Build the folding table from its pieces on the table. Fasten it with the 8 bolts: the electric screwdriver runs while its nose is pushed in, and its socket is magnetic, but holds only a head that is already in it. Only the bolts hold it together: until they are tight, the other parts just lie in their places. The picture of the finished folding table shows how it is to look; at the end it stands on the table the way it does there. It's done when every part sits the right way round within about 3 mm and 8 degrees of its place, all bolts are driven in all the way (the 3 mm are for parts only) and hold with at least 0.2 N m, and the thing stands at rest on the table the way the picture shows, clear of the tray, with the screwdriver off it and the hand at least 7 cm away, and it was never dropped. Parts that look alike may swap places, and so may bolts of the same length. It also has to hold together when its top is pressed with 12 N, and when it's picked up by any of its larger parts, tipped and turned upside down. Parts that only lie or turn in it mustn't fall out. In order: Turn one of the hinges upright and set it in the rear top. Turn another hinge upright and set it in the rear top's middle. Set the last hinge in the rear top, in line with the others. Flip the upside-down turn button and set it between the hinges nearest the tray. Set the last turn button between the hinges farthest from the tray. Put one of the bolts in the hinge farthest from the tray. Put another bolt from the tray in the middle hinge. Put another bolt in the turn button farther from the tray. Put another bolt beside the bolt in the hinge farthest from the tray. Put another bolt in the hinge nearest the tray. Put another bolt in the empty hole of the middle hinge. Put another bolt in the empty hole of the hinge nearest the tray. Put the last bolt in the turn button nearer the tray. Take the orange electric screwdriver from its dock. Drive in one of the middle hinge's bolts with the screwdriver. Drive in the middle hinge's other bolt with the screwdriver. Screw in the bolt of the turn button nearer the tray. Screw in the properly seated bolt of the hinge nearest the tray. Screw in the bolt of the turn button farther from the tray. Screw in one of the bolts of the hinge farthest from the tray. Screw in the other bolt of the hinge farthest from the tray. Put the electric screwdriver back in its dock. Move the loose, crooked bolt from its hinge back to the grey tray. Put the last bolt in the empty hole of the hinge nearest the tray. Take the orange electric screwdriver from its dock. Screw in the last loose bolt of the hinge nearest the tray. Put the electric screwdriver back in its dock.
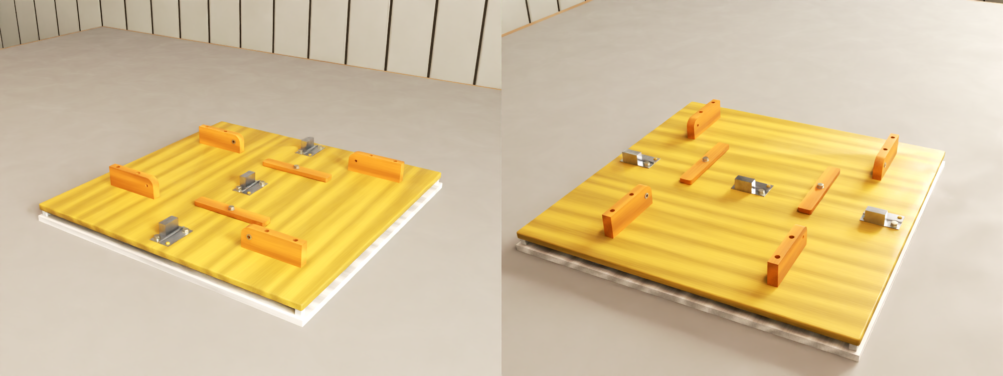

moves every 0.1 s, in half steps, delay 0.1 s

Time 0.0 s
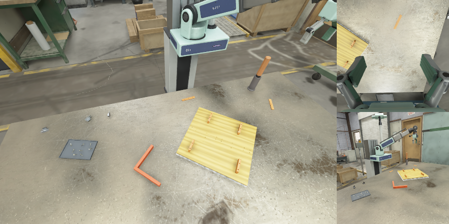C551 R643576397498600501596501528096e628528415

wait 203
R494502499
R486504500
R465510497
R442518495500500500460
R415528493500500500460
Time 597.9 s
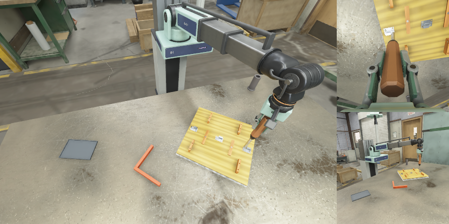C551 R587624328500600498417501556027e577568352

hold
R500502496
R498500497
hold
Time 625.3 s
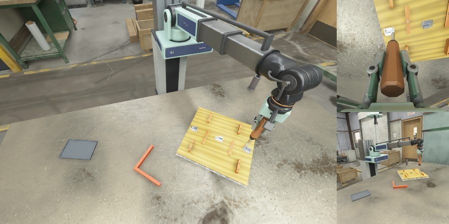C551 R586624328502600498417502556027e576569352

R502506503
R503506501
R502504496
hold
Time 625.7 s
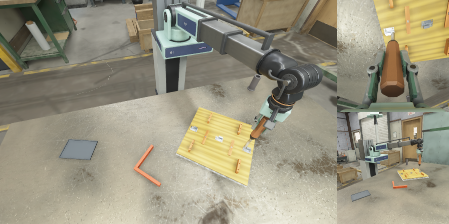C551 R587624328501600498417502556027e576569352

R501502497
hold
hold
R499506498
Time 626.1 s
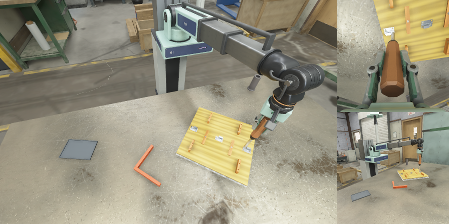C551 R587624328500600498417501556027e577568351

R499508498
R499512498
hold
R502512499
hold
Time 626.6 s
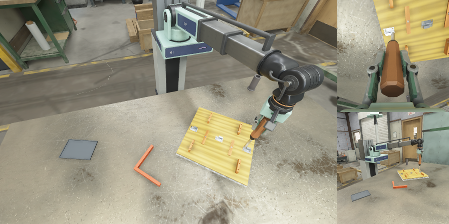C551 R587624328501600498417501556027e577569351

hold
hold
R499508498
hold
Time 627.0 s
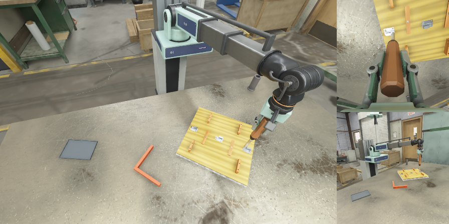C551 R587625328500600498417501556027e577569351

hold
R500510500
hold
R500512500
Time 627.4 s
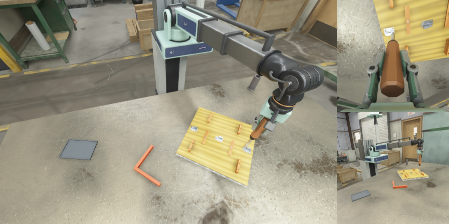C551 R587625328500600498417501556027e577569351

hold
R499512498
R498512497
R500512496
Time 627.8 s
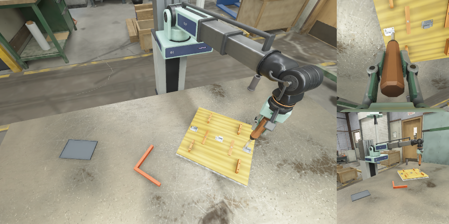C551 R587625328501600498417502556027e577569351

hold
R502512499
hold
hold
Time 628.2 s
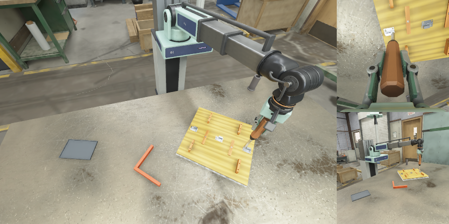C551 R587625328500600498417501556027e577569351

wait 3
R499514498
hold
R499512498
hold
hold
